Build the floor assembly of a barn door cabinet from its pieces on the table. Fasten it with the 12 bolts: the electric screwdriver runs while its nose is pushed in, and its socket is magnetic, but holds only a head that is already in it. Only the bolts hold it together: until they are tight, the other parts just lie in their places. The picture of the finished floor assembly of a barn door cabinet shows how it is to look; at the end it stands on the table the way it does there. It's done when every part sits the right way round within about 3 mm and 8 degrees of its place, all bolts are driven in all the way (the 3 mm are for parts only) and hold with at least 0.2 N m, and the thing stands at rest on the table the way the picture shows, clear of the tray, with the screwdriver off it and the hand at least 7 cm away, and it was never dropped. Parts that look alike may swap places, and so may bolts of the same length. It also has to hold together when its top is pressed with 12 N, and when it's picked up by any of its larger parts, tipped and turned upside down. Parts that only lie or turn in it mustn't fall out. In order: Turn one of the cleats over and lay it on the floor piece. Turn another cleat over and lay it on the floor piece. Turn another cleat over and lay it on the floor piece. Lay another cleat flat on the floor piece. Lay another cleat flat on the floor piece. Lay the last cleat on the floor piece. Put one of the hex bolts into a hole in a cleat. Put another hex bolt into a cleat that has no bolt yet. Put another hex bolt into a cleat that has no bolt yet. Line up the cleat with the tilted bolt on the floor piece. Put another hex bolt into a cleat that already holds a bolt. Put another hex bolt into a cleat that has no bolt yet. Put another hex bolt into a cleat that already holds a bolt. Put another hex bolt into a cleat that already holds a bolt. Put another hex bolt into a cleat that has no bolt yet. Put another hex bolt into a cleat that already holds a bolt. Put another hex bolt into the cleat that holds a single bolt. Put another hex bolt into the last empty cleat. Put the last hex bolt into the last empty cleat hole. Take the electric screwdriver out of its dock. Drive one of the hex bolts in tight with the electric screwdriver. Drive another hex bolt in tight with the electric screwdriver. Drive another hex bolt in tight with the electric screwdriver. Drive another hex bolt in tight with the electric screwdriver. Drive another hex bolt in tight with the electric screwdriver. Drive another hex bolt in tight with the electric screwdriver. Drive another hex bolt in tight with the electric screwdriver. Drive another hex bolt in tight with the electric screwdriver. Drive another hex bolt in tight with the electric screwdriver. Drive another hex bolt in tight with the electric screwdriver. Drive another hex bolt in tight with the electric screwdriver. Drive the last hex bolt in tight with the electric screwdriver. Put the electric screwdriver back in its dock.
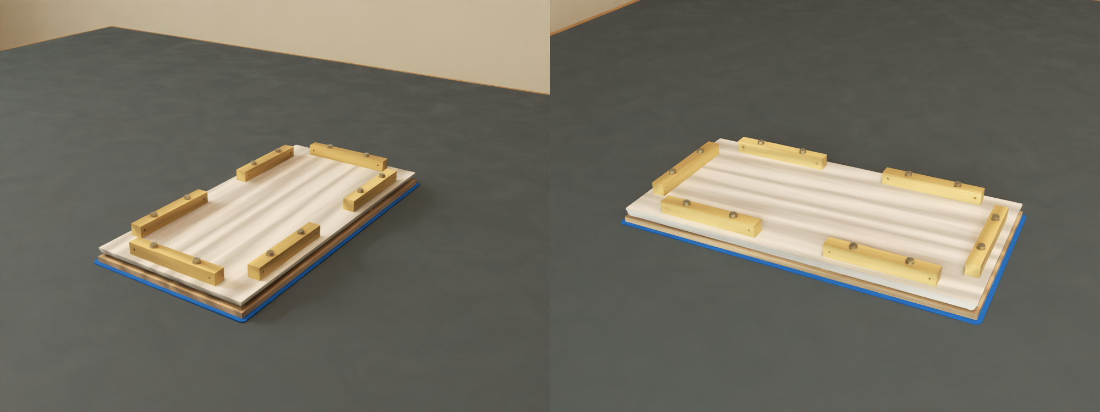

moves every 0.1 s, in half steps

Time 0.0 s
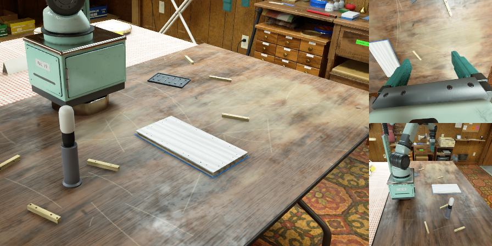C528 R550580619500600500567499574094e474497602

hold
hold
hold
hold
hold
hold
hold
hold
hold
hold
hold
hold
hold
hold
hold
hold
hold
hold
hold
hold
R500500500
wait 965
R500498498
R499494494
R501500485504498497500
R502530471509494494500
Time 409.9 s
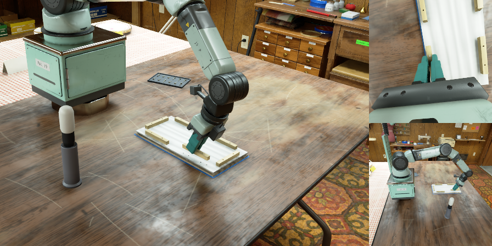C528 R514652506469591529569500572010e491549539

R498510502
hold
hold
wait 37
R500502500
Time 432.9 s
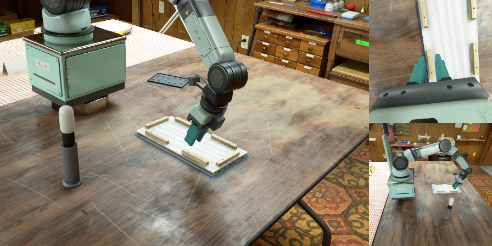C528 R514646508470591527567500574024e490542541

R493432556492470491500
R491450577491466494500
R494466593489464494500
R497484600489464496500
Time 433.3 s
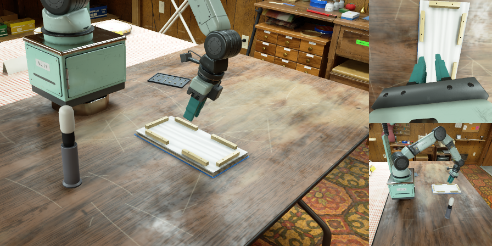C528 R512634526471595512545503589024e489522556

R502494604489464496500
R499500600489464498500
R494500603489462498497
R490498604490462500507
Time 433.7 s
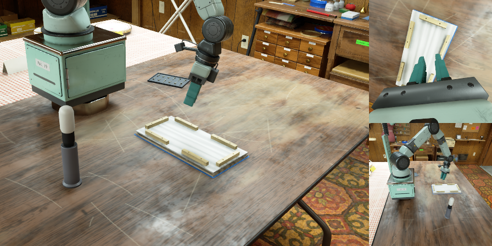C528 R511634547471596496520510597024e489513574

R490498604490464500504
R493500601488464502500
R497498600489464504504e494494603
R501500600489464506500
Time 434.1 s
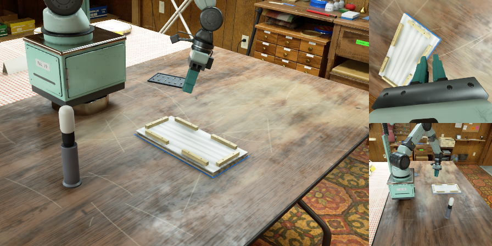C528 R510634568472594481495518598015e487509594

R504500601489464506497
R502500602487464509500
R499496598488466511500
R499498600488466511500
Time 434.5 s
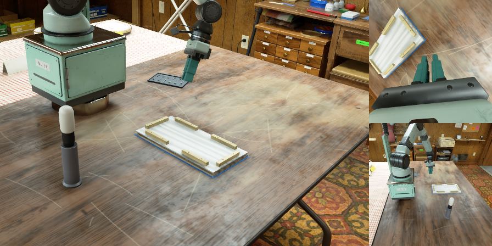C528 R510633589473590466469525592012e484511613

R499498598488466513500
R497500598489466514500
R495498601489466514503
R496500603489468514500
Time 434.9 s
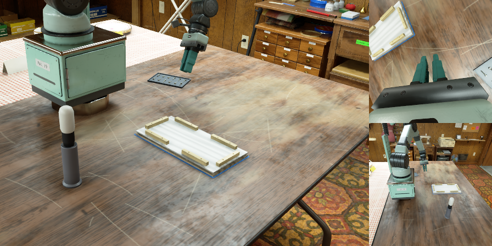C528 R509633610475584453445528579015e480515629

R495500607489468516496
R498502604487468519500
R504504603487468519500
R505514599488470521500
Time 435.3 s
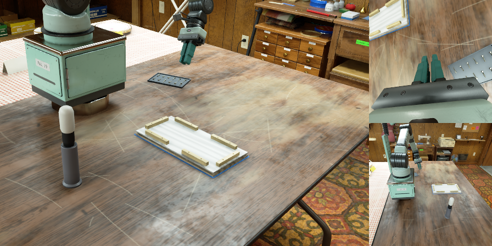C528 R509634632477576440425526561011e477525642

R504524591488472521500
R500542582486474523500e499598555
R499560567488476521500
R499570547489480518500
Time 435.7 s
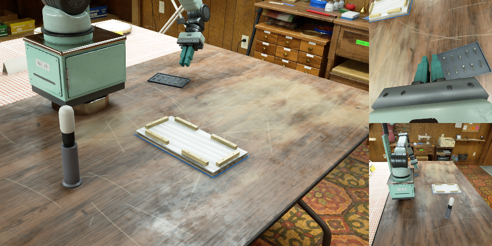C528 R509643648478567429412518544011e477544653

R500568529493486514500
R500556512497492507500
R501542504500496502500
R502526500
